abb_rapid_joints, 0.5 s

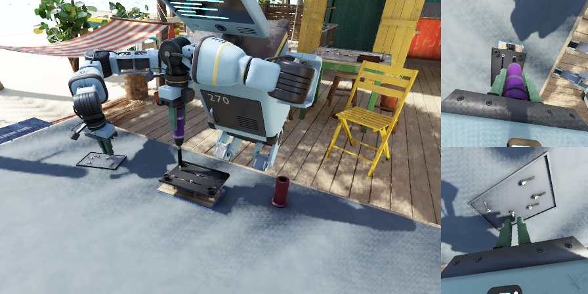R joints 121 56 -100 101 96 -90 -139, 469 -319 32, -24 -2 -97, 7 -100 1, 13. L joints 135 13 -84 96 103 -97 -6, 459 -3 216, 0 -1 -100, -100 0 0, 33. Torso joints 331. Base. Camera 1107 476 566, -78 -40 -47, -47 88 4
T_ROB_R: MoveAbsJ [121.1,55.7,-100.4,101.4,96.4,-89.9,-138.6], vmax, fine, tool0;
T_ROB_R: g_MoveTo 12.8;
T_ROB_L: MoveAbsJ [134.6,13.2,-84.0,95.9,103.2,-96.6,-5.8], vmax, fine, tool0;
T_ROB_L: g_MoveTo 33.3;
Set_torso [331.4];
Set_base [0.0,0.0,0.0];

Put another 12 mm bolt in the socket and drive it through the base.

T_ROB_R: MoveAbsJ [121.2,61.8,-99.2,111.4,87.9,-82.7,-134.1], vmax, fine, tool0;
T_ROB_L: MoveAbsJ [134.7,13.2,-83.9,95.9,103.2,-96.7,-5.8], vmax, fine, tool0;
T_ROB_L: g_MoveTo 0.3;
Set_base [0.0,-0.2,0.0];
